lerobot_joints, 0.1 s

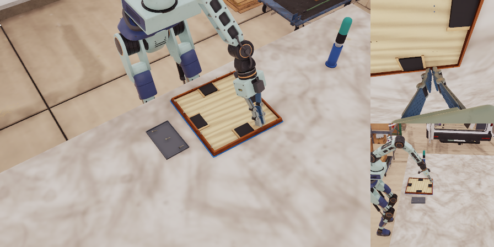R joints 21 52 31 105 -93 17 74, 640 39 49, 46 6 -89, -14 99 0, 6. Torso joints 355. Base. Camera 1214 -657 1099, -53 34 -78, 56 83 -1
{"j1.pos": 21.2, "j2.pos": 52.2, "j3.pos": 30.9, "j4.pos": 104.6, "j5.pos": -93.3, "j6.pos": 17.3, "j7.pos": 74.0, "grip.pos": 5, "t1.pos": 355.1, "forward.pos": 0.0, "left.pos": 0.0, "turn_left.pos": 0.0}

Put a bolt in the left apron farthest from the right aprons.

{"j1.pos": 21.1, "j2.pos": 52.4, "j3.pos": 30.8, "j4.pos": 104.5, "j5.pos": -93.6, "j6.pos": 17.2, "j7.pos": 74.4, "grip.pos": 4, "t1.pos": 355.1, "forward.pos": 0.0, "left.pos": 0.1, "turn_left.pos": 0.0}
